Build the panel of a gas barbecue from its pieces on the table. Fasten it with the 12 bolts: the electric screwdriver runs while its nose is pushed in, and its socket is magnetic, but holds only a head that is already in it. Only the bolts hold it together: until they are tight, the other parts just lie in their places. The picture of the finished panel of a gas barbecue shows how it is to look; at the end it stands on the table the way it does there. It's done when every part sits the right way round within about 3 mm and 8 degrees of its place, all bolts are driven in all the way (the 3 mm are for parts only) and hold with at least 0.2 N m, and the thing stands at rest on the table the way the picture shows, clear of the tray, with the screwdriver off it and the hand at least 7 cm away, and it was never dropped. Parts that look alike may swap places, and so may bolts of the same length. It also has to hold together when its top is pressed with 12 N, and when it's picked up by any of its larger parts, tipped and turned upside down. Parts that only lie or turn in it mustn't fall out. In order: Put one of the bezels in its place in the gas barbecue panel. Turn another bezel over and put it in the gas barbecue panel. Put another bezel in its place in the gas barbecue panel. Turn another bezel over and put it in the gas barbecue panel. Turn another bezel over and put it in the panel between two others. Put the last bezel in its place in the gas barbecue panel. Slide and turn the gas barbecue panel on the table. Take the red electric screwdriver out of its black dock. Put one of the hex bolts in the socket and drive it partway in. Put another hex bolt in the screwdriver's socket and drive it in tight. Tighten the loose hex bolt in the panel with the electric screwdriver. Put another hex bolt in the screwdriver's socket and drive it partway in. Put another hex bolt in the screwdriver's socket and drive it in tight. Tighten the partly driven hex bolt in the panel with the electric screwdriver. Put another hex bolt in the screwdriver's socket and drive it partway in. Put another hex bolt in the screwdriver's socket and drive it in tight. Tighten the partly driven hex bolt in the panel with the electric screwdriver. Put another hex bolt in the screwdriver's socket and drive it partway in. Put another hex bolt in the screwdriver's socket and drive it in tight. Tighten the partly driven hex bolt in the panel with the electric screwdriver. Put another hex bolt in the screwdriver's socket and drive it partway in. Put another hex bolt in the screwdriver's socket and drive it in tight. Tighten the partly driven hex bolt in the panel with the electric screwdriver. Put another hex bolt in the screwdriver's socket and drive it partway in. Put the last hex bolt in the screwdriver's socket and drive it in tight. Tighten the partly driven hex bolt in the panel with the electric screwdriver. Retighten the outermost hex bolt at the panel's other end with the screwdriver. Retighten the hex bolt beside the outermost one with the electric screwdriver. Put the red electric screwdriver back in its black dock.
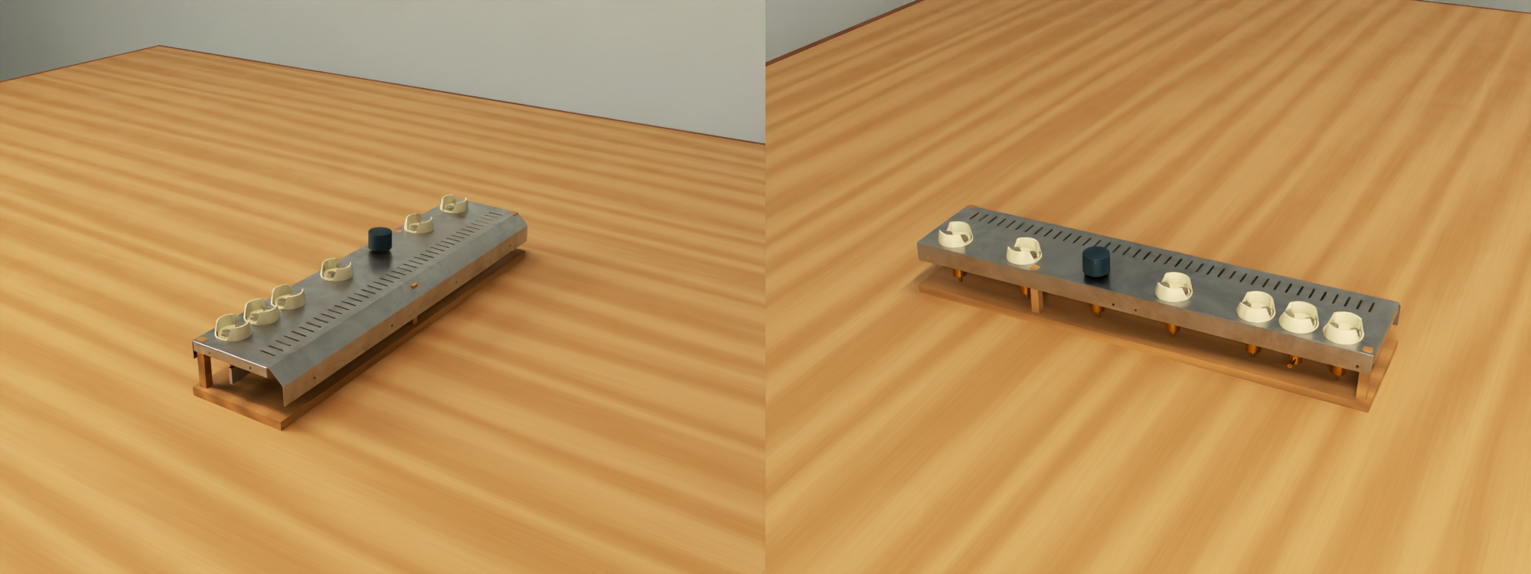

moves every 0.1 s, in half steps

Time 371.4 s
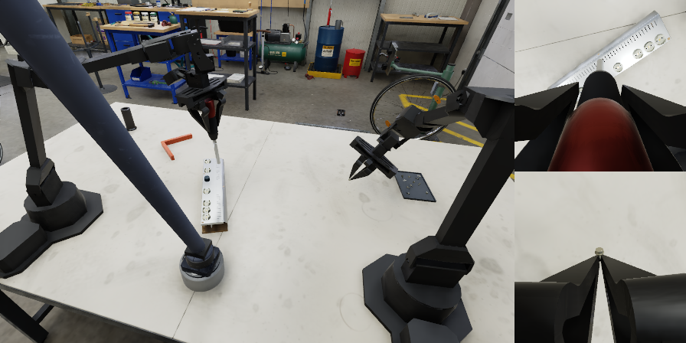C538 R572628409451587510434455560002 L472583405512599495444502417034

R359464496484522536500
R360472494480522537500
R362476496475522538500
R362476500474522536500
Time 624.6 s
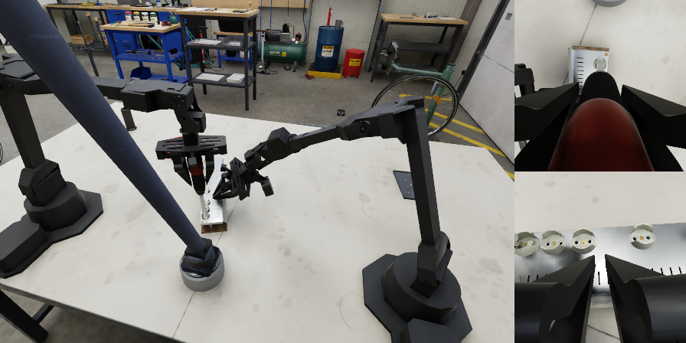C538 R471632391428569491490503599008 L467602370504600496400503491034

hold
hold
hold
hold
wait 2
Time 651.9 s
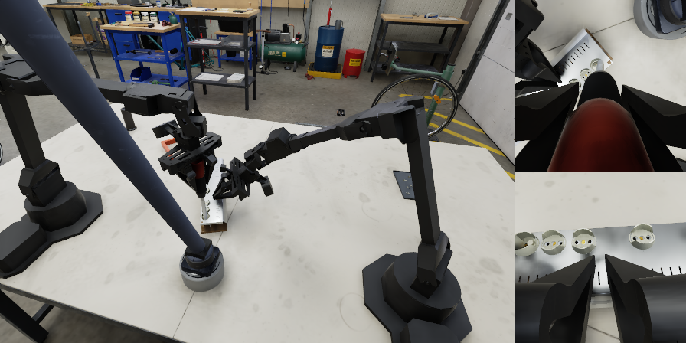C538 R471632391428569491490503599008 L467604370504600496435499424034

hold
hold
hold
L502478499498498494500
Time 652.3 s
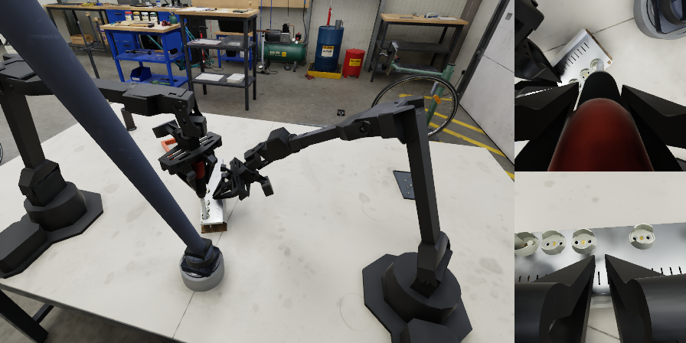C538 R471632391428569491490503599008 L467604370504600496435499424034

L502466499499500491500
L502456499
L502450499499500488500
L503444498
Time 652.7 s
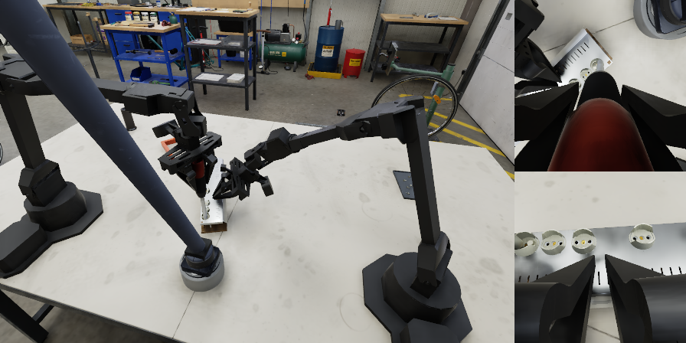C538 R471632391428569491490503599008 L467604370504600496435499424034

L503440498
L503438498
L502440499
L502444499
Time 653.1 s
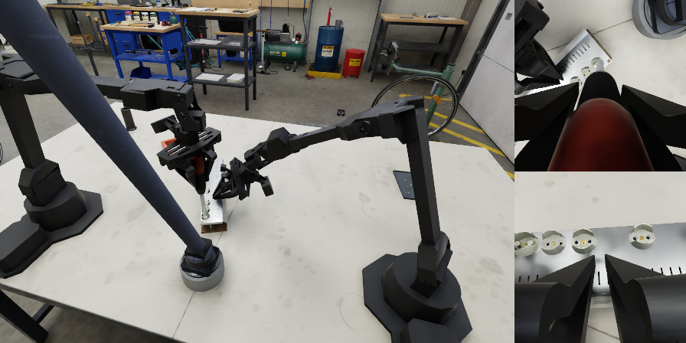C538 R471632391428569491490503599008 L467601370504600496435500424034

hold
hold
hold
hold
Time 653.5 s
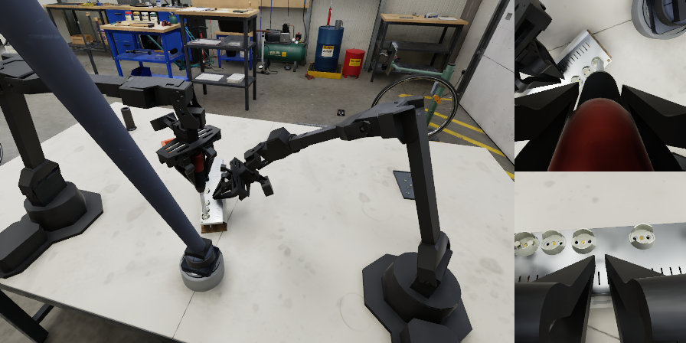C538 R471632391428569491490503599008 L467600370504600496435500424034

hold
hold
hold
hold
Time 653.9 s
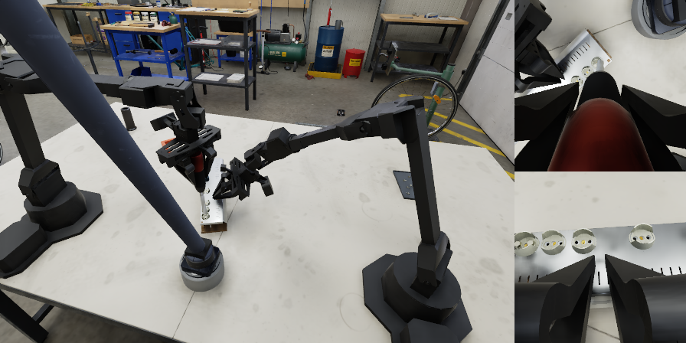C538 R471632391428569491490503599008 L467600370504600496435500424034

hold
hold
hold
hold
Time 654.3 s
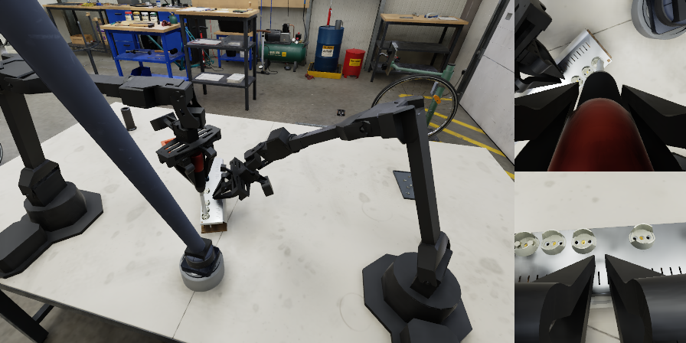C538 R471632391428569491490503599008 L467600370504600496435500424034

hold
hold
hold
L502460499
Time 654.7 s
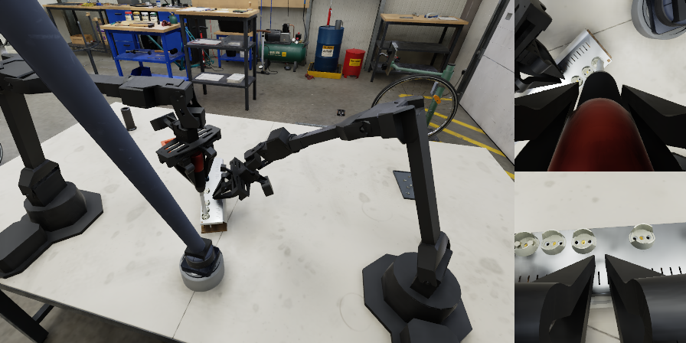C538 R471632391428569491490503599008 L467600370504600496435500424034

hold
hold
hold
hold
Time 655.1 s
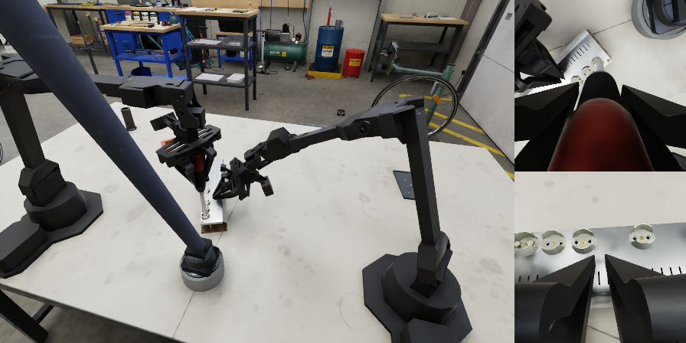C538 R471632391428569491490503599008 L467600370504600496435500424034

hold
hold
hold
hold
